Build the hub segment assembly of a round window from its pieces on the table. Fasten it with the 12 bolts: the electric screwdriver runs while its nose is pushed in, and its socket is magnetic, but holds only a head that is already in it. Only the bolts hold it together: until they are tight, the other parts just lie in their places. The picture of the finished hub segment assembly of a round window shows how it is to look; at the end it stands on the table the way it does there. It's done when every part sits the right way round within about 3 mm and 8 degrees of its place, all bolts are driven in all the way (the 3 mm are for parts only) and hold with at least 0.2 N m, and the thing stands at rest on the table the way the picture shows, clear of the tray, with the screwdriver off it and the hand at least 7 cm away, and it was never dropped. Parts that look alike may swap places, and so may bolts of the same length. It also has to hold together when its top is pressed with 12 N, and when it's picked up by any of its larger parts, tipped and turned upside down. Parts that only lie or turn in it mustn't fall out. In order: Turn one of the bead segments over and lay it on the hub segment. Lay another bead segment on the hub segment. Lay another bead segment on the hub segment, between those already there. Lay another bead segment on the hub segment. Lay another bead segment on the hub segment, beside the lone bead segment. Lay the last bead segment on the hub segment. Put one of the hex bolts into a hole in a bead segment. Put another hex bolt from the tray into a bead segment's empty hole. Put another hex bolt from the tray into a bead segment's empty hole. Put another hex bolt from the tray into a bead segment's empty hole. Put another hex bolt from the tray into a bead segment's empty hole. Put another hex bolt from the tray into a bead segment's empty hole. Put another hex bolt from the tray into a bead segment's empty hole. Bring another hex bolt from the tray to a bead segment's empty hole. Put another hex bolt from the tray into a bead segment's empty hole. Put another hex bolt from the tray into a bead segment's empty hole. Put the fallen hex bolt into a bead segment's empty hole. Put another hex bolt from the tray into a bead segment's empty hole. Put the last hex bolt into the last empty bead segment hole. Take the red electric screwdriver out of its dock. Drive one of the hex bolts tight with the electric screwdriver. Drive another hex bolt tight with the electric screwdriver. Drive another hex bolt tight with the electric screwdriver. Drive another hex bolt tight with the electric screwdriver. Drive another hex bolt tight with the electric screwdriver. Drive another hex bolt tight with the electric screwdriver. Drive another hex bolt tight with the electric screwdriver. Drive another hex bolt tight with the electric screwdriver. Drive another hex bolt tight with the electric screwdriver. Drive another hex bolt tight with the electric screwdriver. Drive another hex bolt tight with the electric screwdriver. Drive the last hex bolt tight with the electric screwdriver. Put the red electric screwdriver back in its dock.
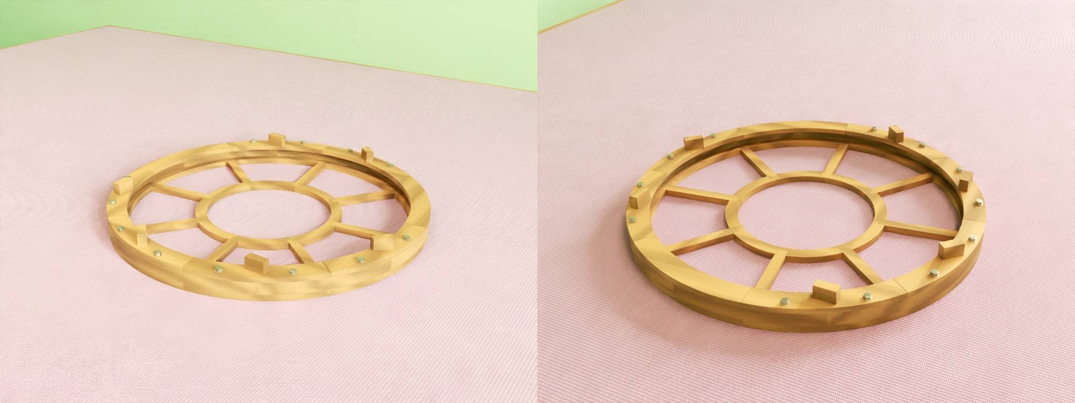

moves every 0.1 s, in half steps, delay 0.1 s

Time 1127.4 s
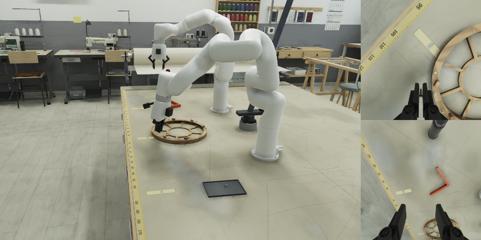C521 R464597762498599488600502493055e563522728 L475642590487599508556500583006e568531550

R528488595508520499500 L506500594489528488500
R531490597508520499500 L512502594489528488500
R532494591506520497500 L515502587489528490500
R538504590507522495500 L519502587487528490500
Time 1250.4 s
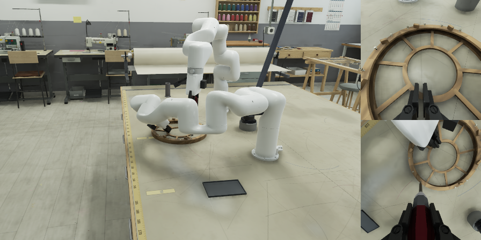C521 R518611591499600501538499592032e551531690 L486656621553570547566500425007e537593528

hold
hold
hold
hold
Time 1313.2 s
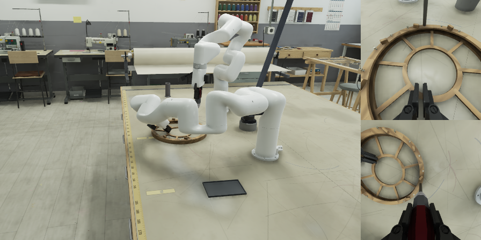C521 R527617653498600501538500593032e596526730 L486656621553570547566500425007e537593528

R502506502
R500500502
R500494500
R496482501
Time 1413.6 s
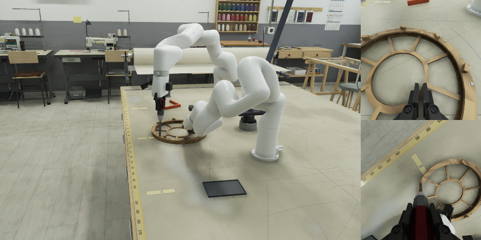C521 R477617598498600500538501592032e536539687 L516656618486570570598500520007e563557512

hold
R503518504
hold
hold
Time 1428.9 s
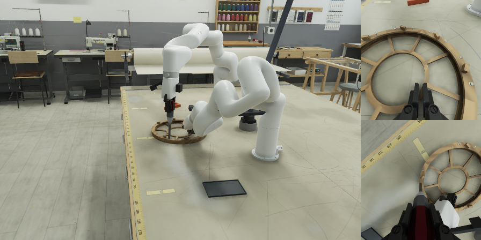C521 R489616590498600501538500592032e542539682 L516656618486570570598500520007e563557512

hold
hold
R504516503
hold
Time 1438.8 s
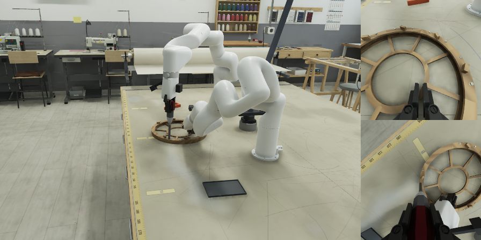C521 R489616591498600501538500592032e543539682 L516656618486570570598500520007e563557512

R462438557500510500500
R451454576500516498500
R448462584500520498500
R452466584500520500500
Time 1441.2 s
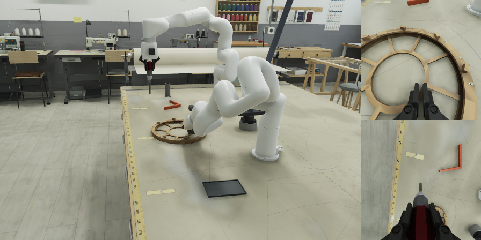C521 R453588704500600502592499539032e559522721 L516656618486570570598500520007e563557512

R506492606500520500500
R508496602500520500500
R511496600500520500500
R513492601500520500500
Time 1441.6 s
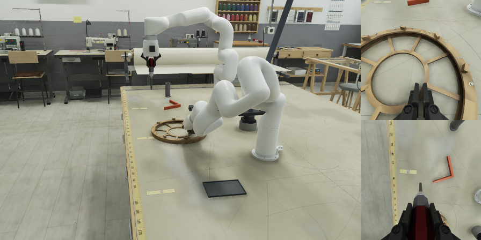C521 R454587727500600501597499525032e561522724 L516656618486570570598500520007e563557512

R516492603500520500500
R517496599500520500500
R517498597500520500500
R521498598500522500500
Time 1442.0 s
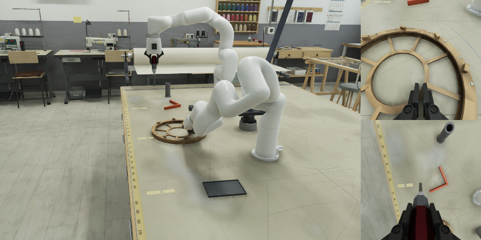C521 R458586748500600501599500510032e562522726 L516656618486570570598500520007e563557512

R526494592500522500500
R530496595500522500500
R533500599500522500500
R536502596500522500500
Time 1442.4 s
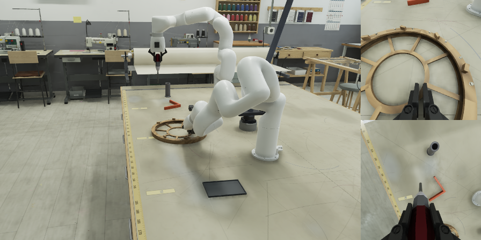C521 R463586769501600501600499494032e561522728 L516656618486570570598500520007e563557512

R537500588500522500500
R534502579500522500500
R530504575502520500500
R531508567502518500500
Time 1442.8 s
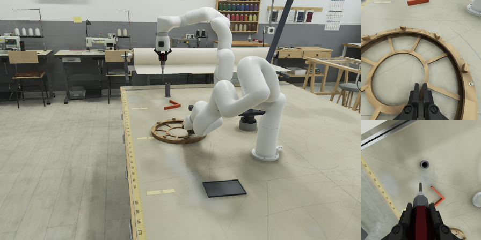C521 R470587788500600500597500478032e560522730 L516656618486570570598500520007e563557512

R531510557500518500500
R528512550500518500500
R523520539500514500500
R513530522
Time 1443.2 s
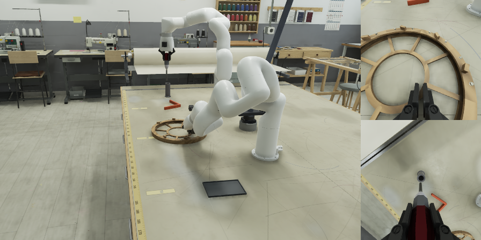C521 R477589801501600500594499465032e557523731 L516656618486570570598500520007e563557512

R509544509500504500500
R500550498
R500550500
R502548500
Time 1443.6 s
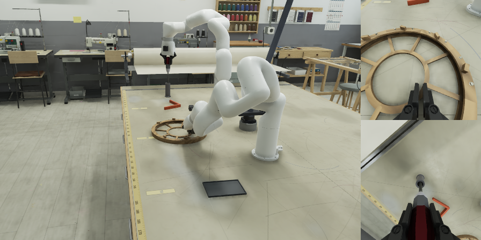C521 R479598804501600500592499461032e556523732 L516656618486570570598500520007e563557512

R502546500
R500546502
R500546502
R500540500
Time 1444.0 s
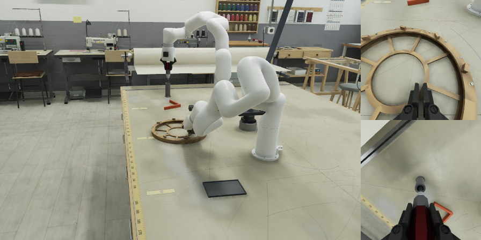C521 R479608804501600500592500461032e554523732 L516656618486570570598500520007e563557512

R500528500
R500518498
R500508498
R498502500
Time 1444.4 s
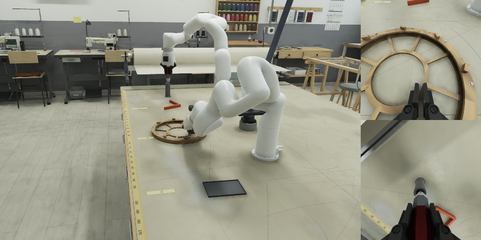C521 R479616804501600500592499461032e552524732 L516656618486570570598500520007e563557512

hold
R500500500
R500498500
hold
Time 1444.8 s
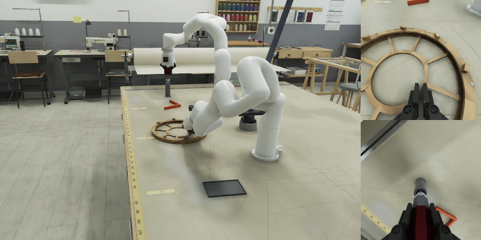C521 R479616804501600500592500461032e551524732 L516656618486570570598500520007e563557512

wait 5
R500502500
R500506500
R500508500
R498506500
R498504500
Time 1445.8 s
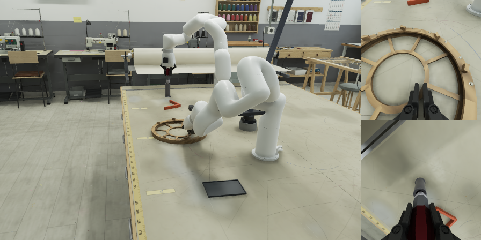C521 R479618804501600500592499461032e551524732 L516656618486570570598500520007e563557512

R500506500
R500504502
R502506500
R500504500
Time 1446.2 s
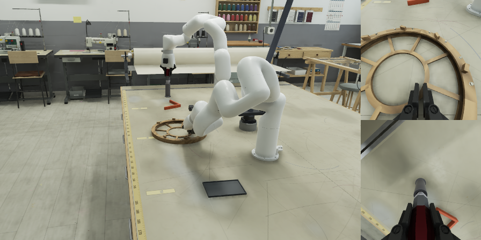C521 R479619804501600500592500461032e550524732 L516656618486570570598500520007e563557512

R500506498
R500506500
R502506500
R500498500 L500500500500500500500
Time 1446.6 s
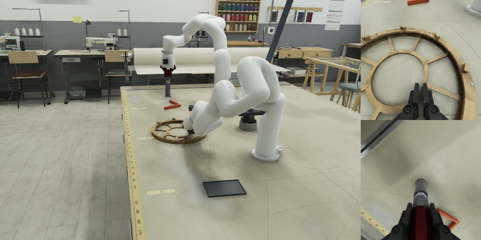C521 R479620804500600501592500461032e550524732 L516656618486570570598500520007e563557512

hold
hold
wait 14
R502498498500500500523
L500496500
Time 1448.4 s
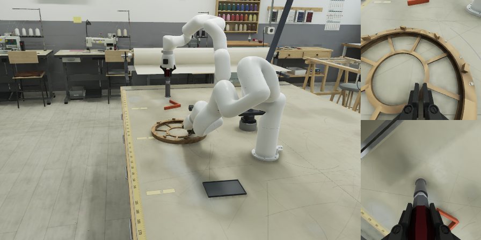C521 R479620804500600501592500461032e550524732 L516656618486570570598500520007e564557512

R500494500 L500492500
R498476500 L498486500
R498454500 L498480498
R500442500 L495470493
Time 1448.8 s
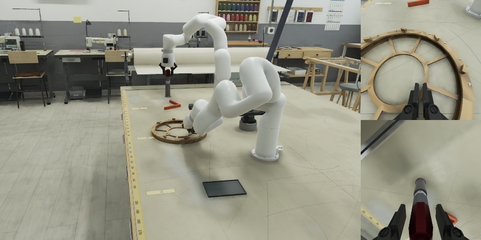C521 R479617804500600501592500461055e551524732 L516654618486570570598500520007e565557510

R502444500 L492460485498498500500
R500448500 L485448464490492497500
R502454500 L481442447484488496500
R500460498 L473444432482484496500
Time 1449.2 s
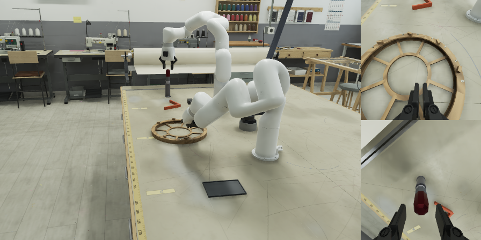C521 R479605804500600501592500461055e555523732 L513644612484573566597500524007e576558503

R500468500 L477454428483484494540
R498482500 L474460422481482493540
R500490502 L473460418481482491540
L475464418481484491540
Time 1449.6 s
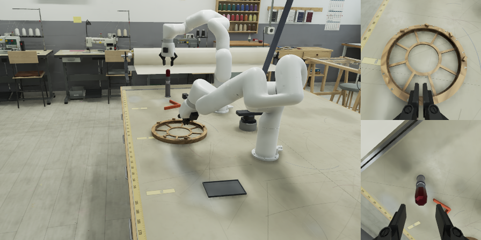C521 R479599804500600501592500461055e556523732 L508634596479582553593500536009e593553501

R500500500 L479468416481484491540
L481468415479482489533
L485472415481482489500
L485472413479482489500
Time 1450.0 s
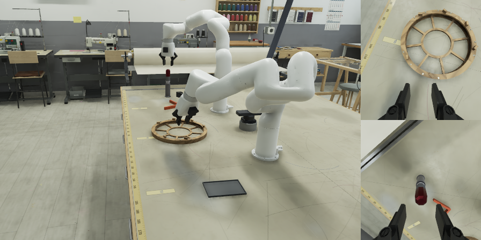C521 R479599804500600501592500461055e556523732 L504627578479590538588500548045e604550502

L489476414480482487500
L489478416482482487500
L492488422484482486500
L493492434483484488500
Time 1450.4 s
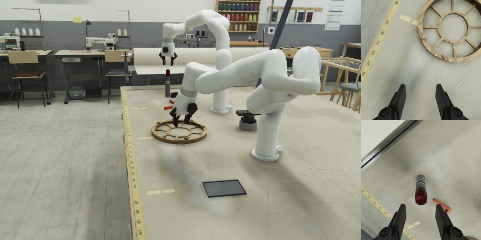C521 R479599804500600501592500461055e556523732 L502623560483596524581500559055e610546506

L497498449487486490500
L499502466491490493500
L498506482495496495500
L497504494
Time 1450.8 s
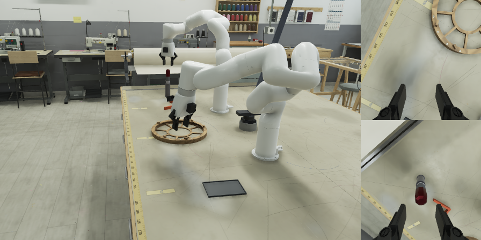C521 R479599804500600501592500461055e556523732 L501622551488598514575500566055e609542510

hold
hold
hold
hold
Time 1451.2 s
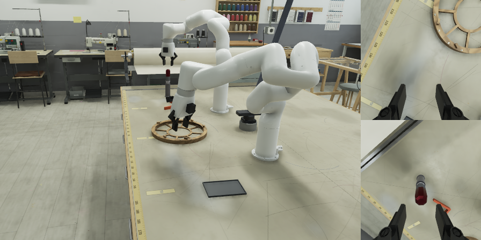C521 R479599804500600501592500461055e556523732 L501623550488598514575500566055e608541510

hold
hold
hold
hold
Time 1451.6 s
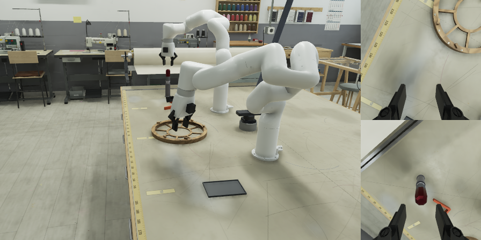C521 R479599804500600501592500461055e556523732 L501623550488598514575500566055e608541510

done
